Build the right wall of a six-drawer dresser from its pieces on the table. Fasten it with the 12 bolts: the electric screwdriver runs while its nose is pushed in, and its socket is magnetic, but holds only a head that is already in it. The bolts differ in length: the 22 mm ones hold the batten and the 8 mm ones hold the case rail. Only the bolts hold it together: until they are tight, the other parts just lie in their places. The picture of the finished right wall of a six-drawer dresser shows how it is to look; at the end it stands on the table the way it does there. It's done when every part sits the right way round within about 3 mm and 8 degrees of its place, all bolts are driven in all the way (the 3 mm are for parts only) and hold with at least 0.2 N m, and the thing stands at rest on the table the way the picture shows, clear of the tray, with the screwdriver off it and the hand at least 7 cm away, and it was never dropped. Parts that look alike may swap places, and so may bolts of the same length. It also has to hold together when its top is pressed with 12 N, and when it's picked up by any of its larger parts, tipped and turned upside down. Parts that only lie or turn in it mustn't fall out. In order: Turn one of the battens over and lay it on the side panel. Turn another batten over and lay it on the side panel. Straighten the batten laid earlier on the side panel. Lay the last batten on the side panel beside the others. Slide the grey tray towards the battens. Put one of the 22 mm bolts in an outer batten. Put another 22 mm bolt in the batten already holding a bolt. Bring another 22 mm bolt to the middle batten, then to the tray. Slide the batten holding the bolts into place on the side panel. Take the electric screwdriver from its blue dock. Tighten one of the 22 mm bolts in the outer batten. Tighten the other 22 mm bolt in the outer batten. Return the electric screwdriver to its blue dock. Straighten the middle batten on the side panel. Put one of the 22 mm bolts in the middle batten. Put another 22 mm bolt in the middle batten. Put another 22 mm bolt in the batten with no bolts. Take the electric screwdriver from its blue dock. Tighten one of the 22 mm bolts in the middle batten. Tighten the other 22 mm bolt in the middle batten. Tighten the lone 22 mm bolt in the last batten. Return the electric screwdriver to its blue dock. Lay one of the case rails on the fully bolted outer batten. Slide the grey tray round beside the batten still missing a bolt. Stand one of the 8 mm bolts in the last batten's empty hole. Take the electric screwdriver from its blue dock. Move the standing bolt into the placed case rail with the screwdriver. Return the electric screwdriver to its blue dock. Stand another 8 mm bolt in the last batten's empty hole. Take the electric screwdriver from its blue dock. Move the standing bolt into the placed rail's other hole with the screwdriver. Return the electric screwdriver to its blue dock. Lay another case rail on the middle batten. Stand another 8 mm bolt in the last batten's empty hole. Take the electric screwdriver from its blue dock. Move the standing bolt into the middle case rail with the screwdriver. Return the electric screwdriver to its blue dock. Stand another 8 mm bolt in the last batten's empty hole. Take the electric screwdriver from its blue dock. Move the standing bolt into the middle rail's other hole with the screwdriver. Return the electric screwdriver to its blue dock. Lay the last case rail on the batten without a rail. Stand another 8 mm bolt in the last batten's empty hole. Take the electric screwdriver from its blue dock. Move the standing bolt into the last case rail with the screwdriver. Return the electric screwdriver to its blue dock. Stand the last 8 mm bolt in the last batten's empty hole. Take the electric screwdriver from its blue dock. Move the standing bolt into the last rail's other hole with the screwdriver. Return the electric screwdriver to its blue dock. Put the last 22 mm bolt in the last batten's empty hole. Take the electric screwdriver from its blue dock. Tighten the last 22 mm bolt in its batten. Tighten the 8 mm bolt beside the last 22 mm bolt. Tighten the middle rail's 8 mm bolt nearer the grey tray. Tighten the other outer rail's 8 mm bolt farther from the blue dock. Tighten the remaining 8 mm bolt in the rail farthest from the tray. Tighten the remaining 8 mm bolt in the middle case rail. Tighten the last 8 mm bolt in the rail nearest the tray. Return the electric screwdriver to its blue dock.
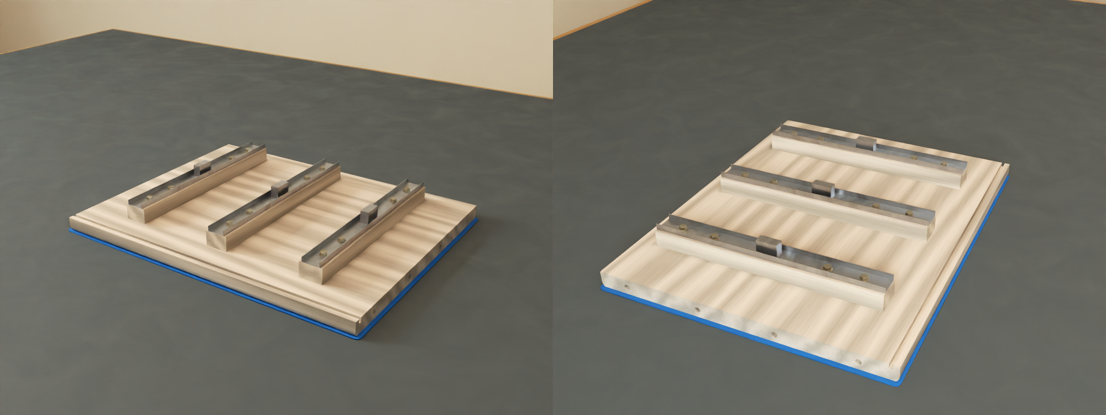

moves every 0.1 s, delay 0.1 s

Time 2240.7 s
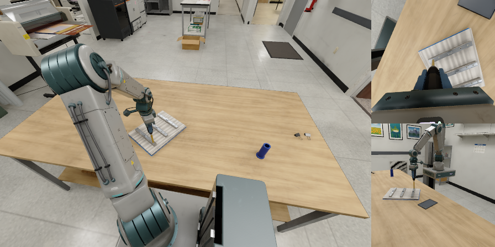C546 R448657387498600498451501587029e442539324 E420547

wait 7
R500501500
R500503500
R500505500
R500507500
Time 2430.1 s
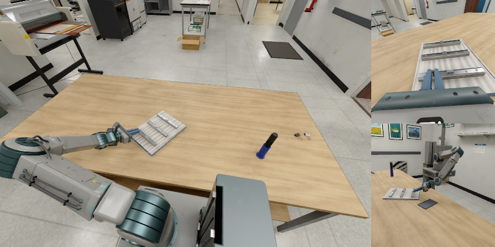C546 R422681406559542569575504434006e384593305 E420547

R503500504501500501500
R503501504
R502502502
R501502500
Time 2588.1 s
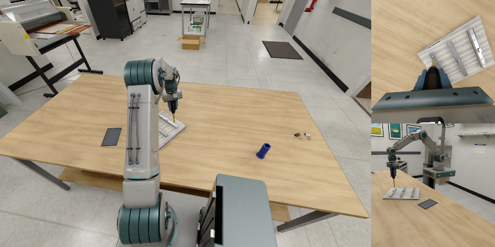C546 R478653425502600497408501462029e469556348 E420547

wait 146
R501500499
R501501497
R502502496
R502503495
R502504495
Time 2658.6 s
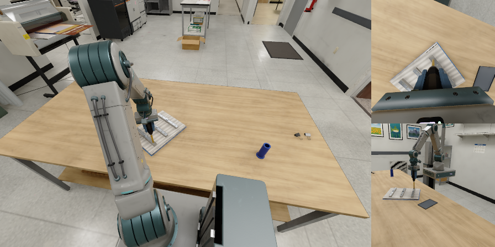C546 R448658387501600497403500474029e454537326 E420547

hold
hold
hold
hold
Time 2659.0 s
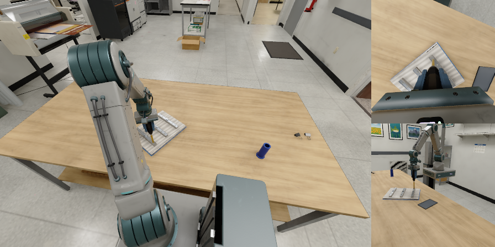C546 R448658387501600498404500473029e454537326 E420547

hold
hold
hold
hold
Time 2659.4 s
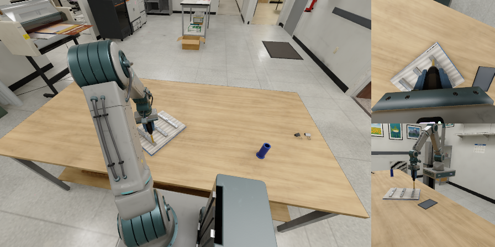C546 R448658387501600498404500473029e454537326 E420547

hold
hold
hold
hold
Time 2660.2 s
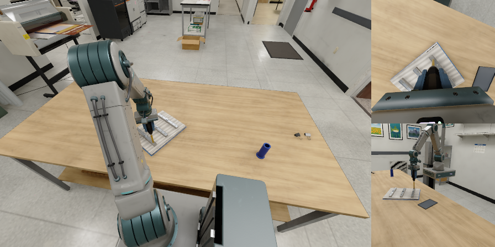C546 R448658387501600498404500473029e454537326 E420547

hold
hold
R500501500
R500499500
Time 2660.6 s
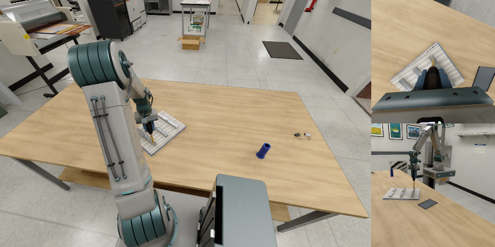C546 R448658387501600498404500473029e454537326 E420547

R499495500
R499490501
R495485504
R490485509
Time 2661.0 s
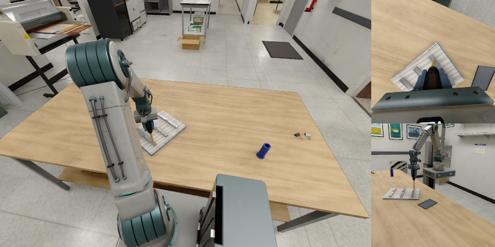C546 R447656387501600498404500473029e454536325 E420547

R483488516
R477493523
R473496528
R470498531
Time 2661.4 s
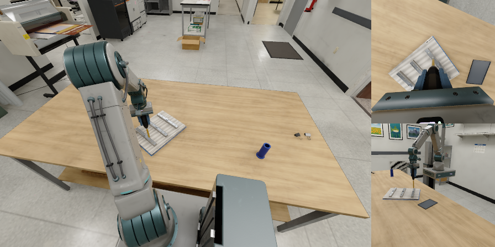C546 R438652396501600497404500473029e450539328 E420547

R469499530
R470501528
R474503524
R480504519
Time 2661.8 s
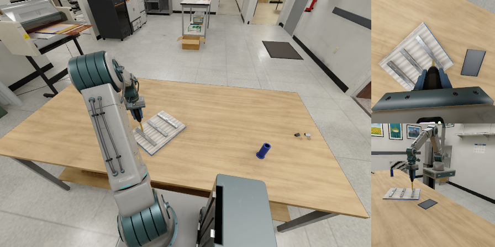C546 R427652407501600497404500473029e444548335 E420547

R487504512
R494504506
R498503502
hold
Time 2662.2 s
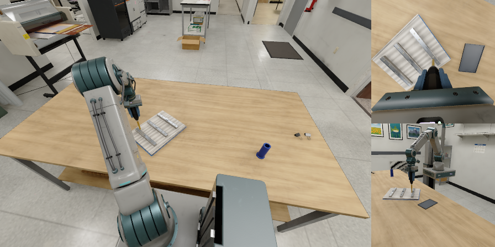C546 R423654411501600497404500473029e442551338 E420547

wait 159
R500499499
R501500497
R501501495
R501502495
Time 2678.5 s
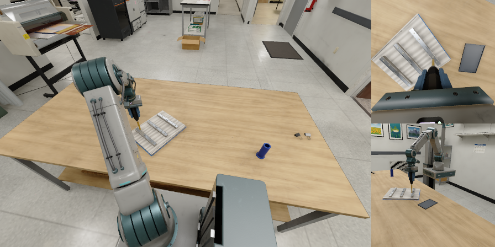C546 R423655410501600498404500473029e442550337 E420547

R500502495
R500502496
R500501497
R500501498
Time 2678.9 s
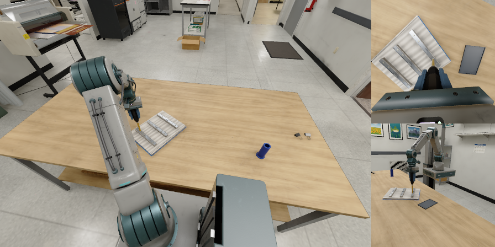C546 R423656408501600498404500473029e442550337 E420547

hold
R500501499
R501501500
hold
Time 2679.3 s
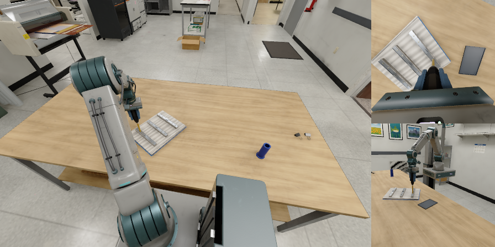C546 R423657408501600498404500473029e442550337 E420547

R500500500
R500501500
hold
R500501500
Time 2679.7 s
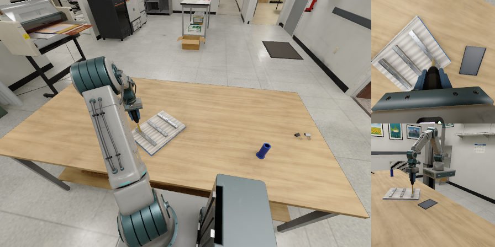C546 R424657408501600498404500473029e442551337 E420547

R500501500
R500501500
R500499500
hold
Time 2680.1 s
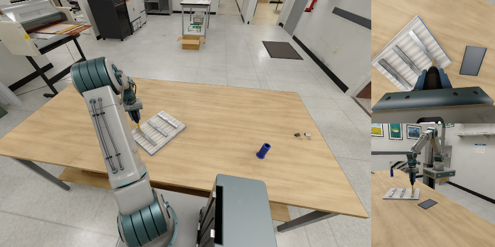C546 R424658408501600497404500473029e442551338 E420547

hold
hold
hold
hold
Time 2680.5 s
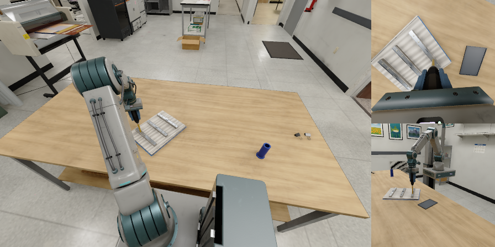C546 R424658408501600498404500473029e442551338 E420547

hold
hold
hold
hold
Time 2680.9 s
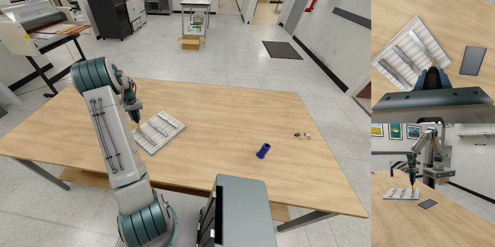C546 R424658408501600498404500473029e442551338 E420547

hold
hold
hold
hold
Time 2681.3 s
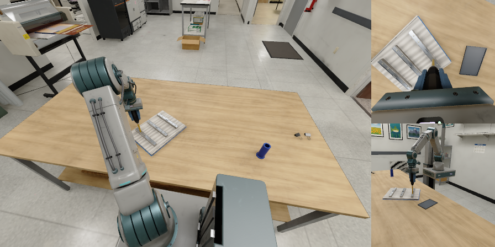C546 R424658408501600498404500473029e442551338 E420547

hold
hold
hold
R500500500
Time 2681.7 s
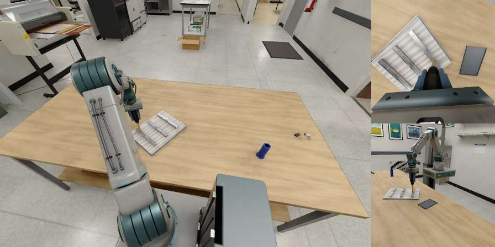C546 R424658408501600498404500473029e442551338 E420547

R500502500
R500504500
R500505500500501500500
R500505500
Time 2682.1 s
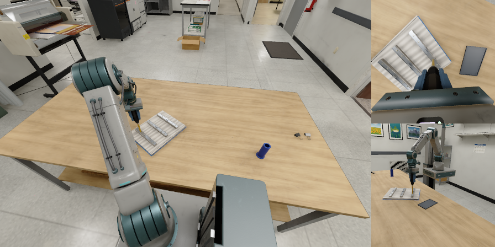C546 R424658408501600497404500474029e441551338 E420547

hold
hold
R500504500500502500500
hold
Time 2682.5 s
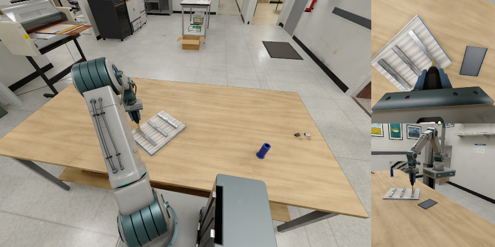C546 R424658408501600498403500474029e441551338 E420547

hold
hold
R500504500500501500500
hold
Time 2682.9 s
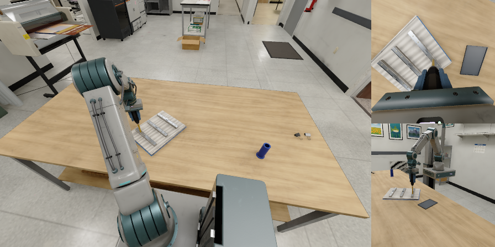C546 R424659408501600497403500475029e441551338 E420547

hold
R500504500
R500504500500501500500
hold
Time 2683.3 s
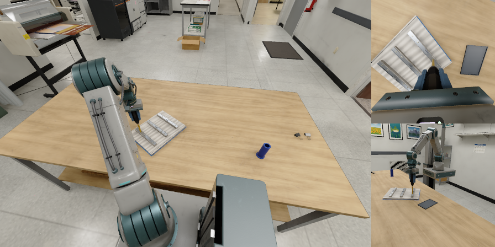C546 R424659408501600497403500476029e441551338 E420547

R500504500
R500505500500501500500
hold
R500504500
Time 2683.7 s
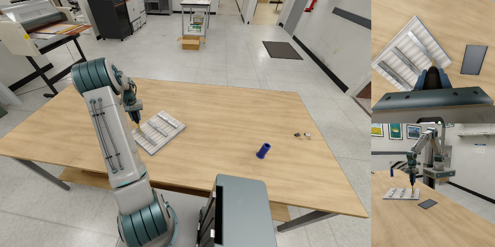C546 R424659408501600497403500477029e441552338 E420547

hold
R500504500500501500500
hold
hold
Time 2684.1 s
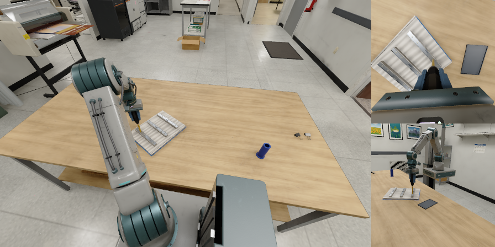C546 R423659408501600497402500478029e441552338 E420547

hold
R500505500500501500500
hold
R500504500
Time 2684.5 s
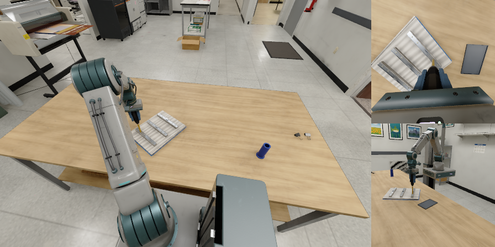C546 R423659408501600497402501479029e441552338 E420547

R500504500500501501500
hold
hold
R500504500500501500500
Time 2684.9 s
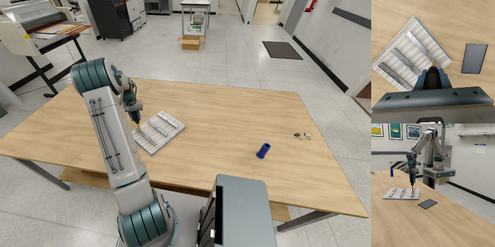C546 R423659408501600497402500480029e441552338 E420547

hold
R500505500
hold
R500504500500501500500
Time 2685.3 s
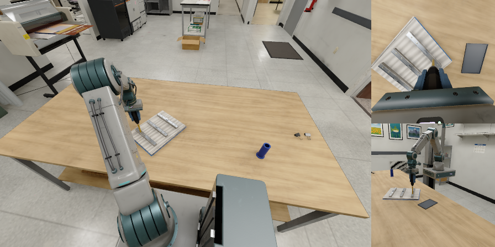C546 R423659408501600497402500480029e441552338 E420547

hold
hold
R500505500
R500505500500501501500
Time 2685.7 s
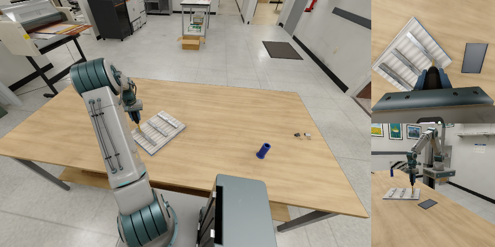C546 R423659408501600497402501481029e440552338 E420547

hold
R500504500500501500500
R500504500500501500500
R500505500
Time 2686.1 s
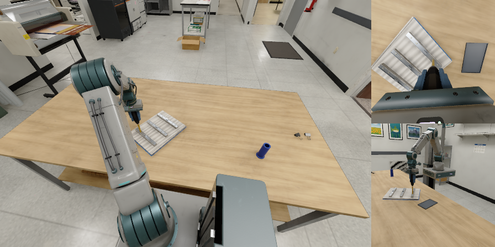C546 R423659408501600497402500482029e440552338 E420547

hold
hold
hold
hold
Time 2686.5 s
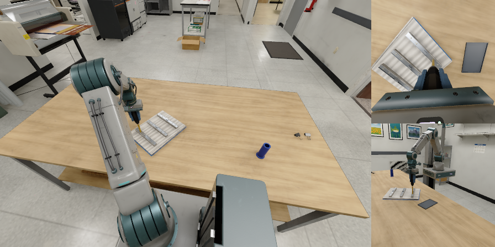C546 R424659408501600497402500483029e441552338 E420547

Re492503499
hold
hold
hold
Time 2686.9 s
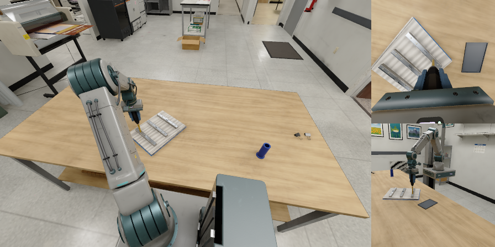C546 R424659408501600497402500483029e439552338 E420547

hold
hold
hold
hold
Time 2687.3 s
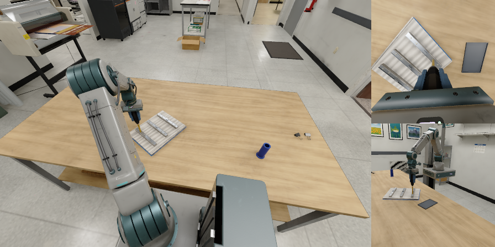C546 R424659408501600497402500483029e439552338 E420547

hold
hold
hold
hold
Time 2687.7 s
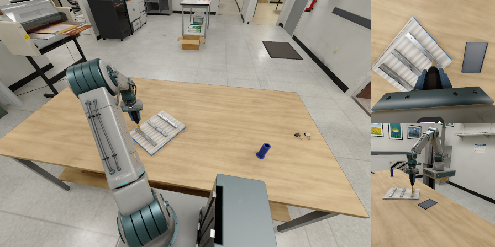C546 R424659408501600497402500483029e439552338 E420547

hold
hold
hold
hold
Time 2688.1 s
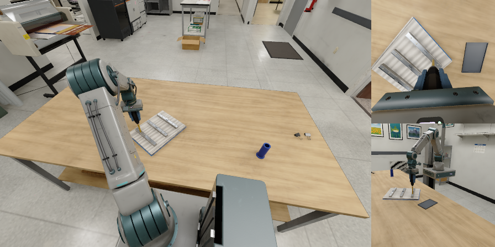C546 R424659408501600497402500483029e439552338 E420547

hold
hold
hold
hold
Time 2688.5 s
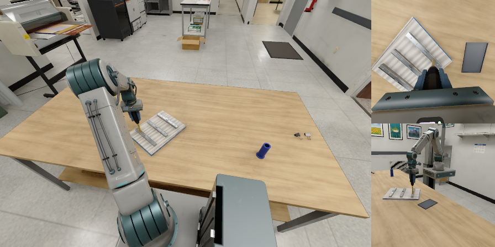C546 R424659408501600497402500483029e439552338 E420547

R500504500
R500502500
R501498500
R502493500
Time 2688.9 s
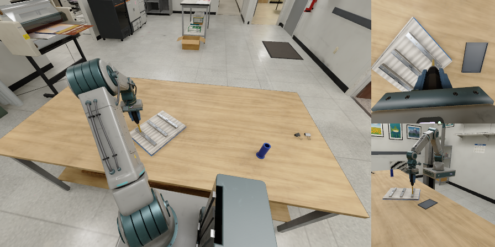C546 R424659408501600497402500483029e439552337 E420547

R507488499
R517484497
R528484494
R539488492
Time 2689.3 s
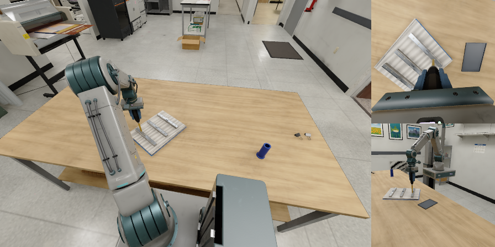C546 R428654407501600498401500483029e442548335 E420547

R546490491
R552491489
R553493488
R554493488
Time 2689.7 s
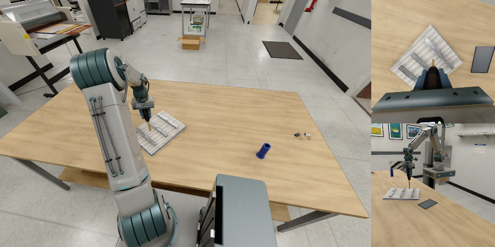C546 R447650404500600498401500483029e452541331 E420547

R554492488
R555491489
R554493489
R553494488
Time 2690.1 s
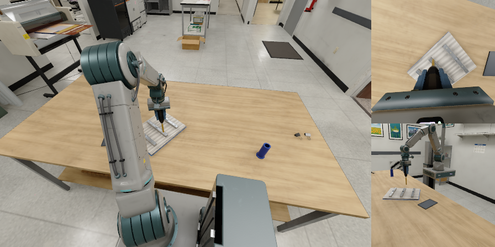C546 R466648400500600498402500483029e459538329 E420547

R553494488
R553493488
R554493488
R554492488
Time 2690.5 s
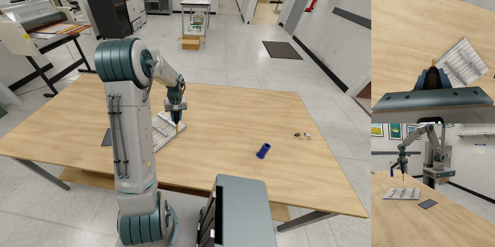C546 R490645395500600498402500483029e470536327 E420547

R555491488
R554491489
R553492490
R553493490
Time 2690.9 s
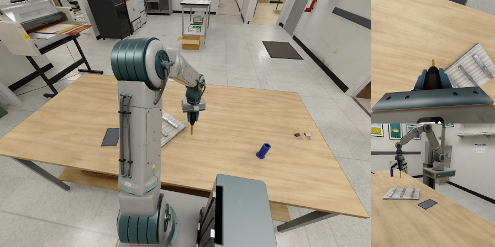C546 R512642390500600498402499483029e479535326 E420547

R553494490
R554493490
R554493489
R554492488
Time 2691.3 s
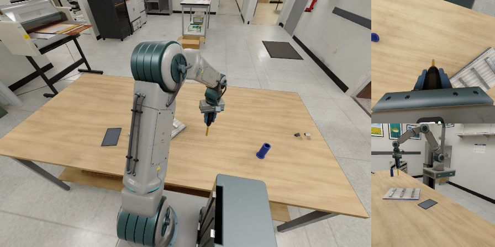C546 R534640386500600497402499483029e489538327 E420547

R553492487
R553493487
R553493486
R553493486
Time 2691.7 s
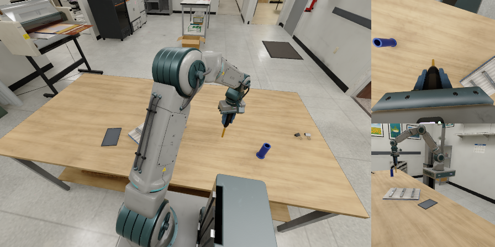C546 R556637381500600498402499483029e500542328 E420547

R553493487
R552493486
R552493486
R552494487
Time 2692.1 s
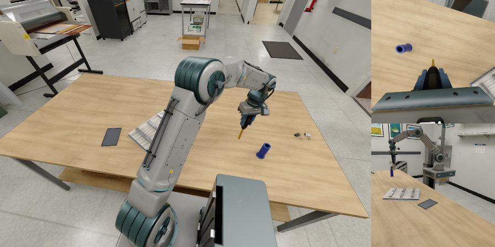C546 R577635376500600498402499483029e512548328 E420547

R551495489
R548496491
R543497491
R538498491
